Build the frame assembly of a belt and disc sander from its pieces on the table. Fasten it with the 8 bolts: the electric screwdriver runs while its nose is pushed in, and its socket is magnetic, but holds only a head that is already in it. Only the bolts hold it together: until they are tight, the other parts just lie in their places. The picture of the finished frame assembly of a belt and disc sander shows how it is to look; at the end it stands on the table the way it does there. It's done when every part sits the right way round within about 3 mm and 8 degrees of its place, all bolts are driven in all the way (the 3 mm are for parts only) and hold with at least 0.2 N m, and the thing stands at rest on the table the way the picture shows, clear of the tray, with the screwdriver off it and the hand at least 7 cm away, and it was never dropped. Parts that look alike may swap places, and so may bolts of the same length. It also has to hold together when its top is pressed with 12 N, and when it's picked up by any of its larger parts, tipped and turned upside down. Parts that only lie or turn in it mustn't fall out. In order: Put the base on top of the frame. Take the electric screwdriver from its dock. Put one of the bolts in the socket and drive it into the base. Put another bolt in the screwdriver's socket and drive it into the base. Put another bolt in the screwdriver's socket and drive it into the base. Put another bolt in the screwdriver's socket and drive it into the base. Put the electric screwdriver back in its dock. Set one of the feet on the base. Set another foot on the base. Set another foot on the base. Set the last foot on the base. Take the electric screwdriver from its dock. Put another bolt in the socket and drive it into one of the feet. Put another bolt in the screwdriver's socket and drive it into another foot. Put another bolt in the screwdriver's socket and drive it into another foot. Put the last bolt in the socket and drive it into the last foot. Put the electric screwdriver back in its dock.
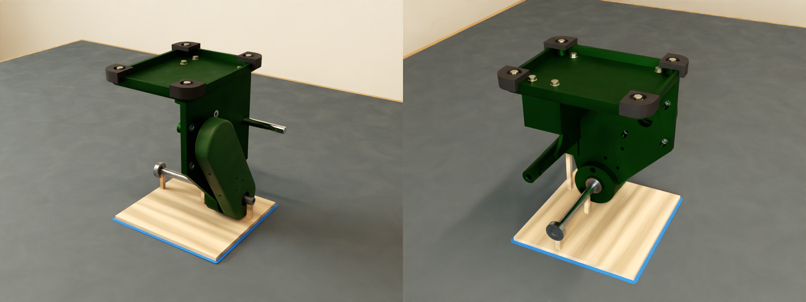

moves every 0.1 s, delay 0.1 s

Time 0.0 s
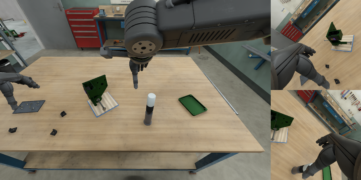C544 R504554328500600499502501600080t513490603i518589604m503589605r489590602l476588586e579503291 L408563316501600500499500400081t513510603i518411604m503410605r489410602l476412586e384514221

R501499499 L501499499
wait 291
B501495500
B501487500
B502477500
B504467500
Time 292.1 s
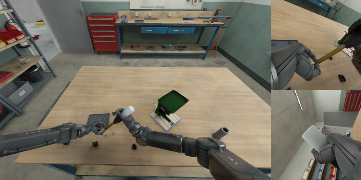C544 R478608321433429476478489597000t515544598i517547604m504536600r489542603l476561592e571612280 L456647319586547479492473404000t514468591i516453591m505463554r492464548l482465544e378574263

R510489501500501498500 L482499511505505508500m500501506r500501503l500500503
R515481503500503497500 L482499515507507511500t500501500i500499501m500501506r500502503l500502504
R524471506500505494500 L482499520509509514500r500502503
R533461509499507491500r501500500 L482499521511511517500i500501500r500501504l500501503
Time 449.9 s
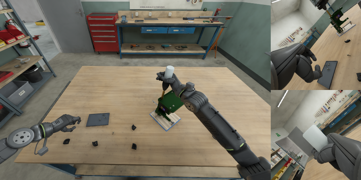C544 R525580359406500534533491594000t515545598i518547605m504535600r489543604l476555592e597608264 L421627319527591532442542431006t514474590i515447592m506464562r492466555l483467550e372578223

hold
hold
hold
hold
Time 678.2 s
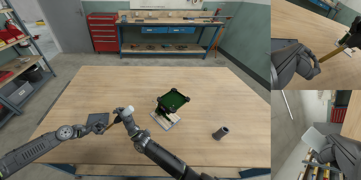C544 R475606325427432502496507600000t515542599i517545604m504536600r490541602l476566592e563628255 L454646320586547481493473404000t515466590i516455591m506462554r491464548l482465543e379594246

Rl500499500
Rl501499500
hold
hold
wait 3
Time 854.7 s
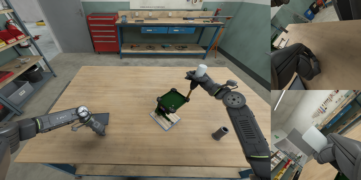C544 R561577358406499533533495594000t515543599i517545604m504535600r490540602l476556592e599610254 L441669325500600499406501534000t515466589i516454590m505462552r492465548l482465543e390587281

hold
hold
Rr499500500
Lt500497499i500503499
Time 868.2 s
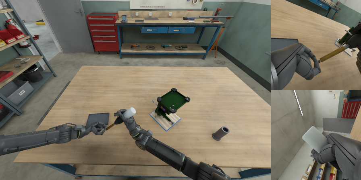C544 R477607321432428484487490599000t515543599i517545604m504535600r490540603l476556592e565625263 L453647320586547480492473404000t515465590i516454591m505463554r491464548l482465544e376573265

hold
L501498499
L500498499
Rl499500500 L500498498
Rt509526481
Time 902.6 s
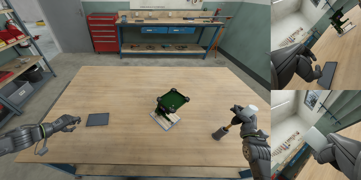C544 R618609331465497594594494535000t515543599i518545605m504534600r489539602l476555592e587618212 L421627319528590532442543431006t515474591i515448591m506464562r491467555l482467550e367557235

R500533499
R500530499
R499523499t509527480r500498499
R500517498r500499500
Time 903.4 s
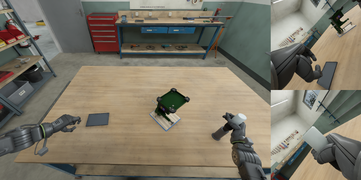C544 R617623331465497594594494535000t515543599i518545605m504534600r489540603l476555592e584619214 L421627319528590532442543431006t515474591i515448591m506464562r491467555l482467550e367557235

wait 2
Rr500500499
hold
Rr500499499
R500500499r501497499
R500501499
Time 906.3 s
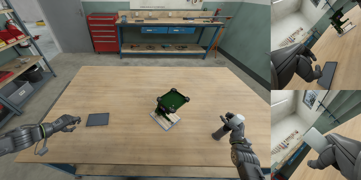C544 R618625331465497594594494535036t513515605i518563606m503564606r490564602l477566592e585619214 L421627319528590532442543431006t515474591i515448591m506464562r491467555l482467550e367557235

Rr500505500
Rt500498500l500503500
hold
Rt500499500i500502500m500501500r500502500l500503500
Rt500493500i500507500m500507500r500507500l500505500
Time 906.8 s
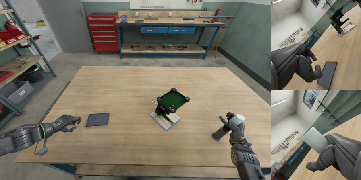C544 R618625331465497594594494535049t513509605i518570606m503570606r490570602l477572592e585619214 L421627319528590532442543431006t515474591i515448591m506464562r491467555l482467550e367557235

Rr500507500
hold
Rl500502499
hold
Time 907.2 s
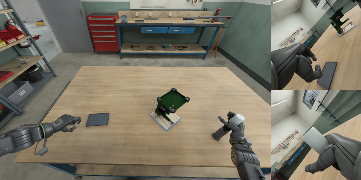C544 R618625331465497594594494535061t513502605i518576606m503576606r490577602l477577591e585619214 L421627319528590532442543431006t515474591i515448591m506464562r491467555l482467550e367557235

Rt500497500i500503500m500503500r500503500l500504499
R501500496t500494500i500507500m500506500r500506500l500504498
R503500493t500498500i500503500m500502500r500502500l500501500
R506500485t500494500i500506500m501506500r500506500l500505498
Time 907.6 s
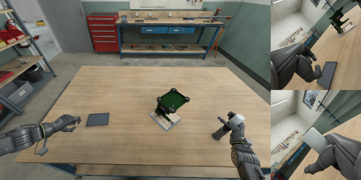C544 R618625330465498594594494535071t512498605i518582606m503581606r490581602l477581589e585619213 L421627319528590532442543431006t515474591i515448591m506464562r491467555l482467550e367557235

R509499476t500497500i500502500m501503500r500503500l500502499
R512498465t500493499i500507499m500508500r500507500l500506497e503487473
R515495458t500497499i499502499m500503499r500503500l500503498
R516492455t500496499i500504499m500505500r500505500l500505498
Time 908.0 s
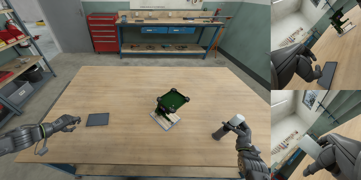C544 R622625320465498594594494534080t512492604i518587605m503587606r489587602l477586587e586615205 L421627319528590532442543431006t515474591i515448591m506464562r491467555l482467550e367557235

R516488456
R515487461
R512487468m500501500
R508491479
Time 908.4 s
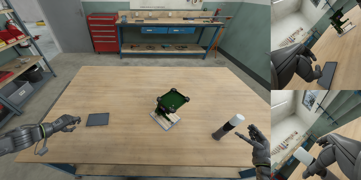C544 R627621307465498594594495535080t512490603i518589604m504590606r489590602l477586587e588607194 L421627319528590532442543431006t515474591i515448591m506464562r491467555l482467550e367557235

R504495489
R501498496
hold
hold
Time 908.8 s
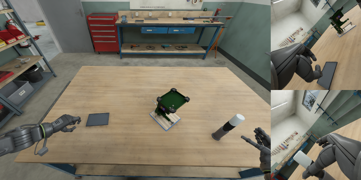C544 R628619304465498594594494535080t512490603i518589604m504590606r489590602l477586587e588605192 L421627319528590532442543431006t515474591i515448591m506464562r491467555l482467550e367557235

hold
hold
hold
hold
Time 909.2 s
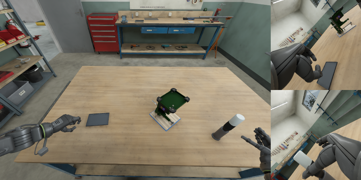C544 R628619304465497594594494535080t512490603i518589604m504590606r489590602l477586587e588605192 L421627319528590532442543431006t515474591i515448591m506464562r491467555l482467550e367557235

hold
hold
hold
hold
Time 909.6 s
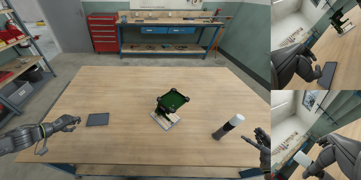C544 R628619304465497594594494535080t512490603i518589604m504590606r489590602l477586587e588605192 L421627319528590532442543431006t515474591i515448591m506464562r491467555l482467550e367557235

done
